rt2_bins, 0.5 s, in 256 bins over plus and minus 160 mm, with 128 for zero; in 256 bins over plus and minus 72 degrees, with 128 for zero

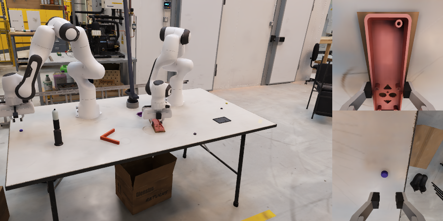R 153 -803 78, 0 0 -100, 0 -100 0, 27. L 411 16 31, 0 0 -100, 22 98 0, 48. Camera 1811 -701 746, -81 45 -37, 47 88 5

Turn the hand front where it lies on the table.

0 128 128 128 128 128 128 168 128 128 126 128 128 149 133
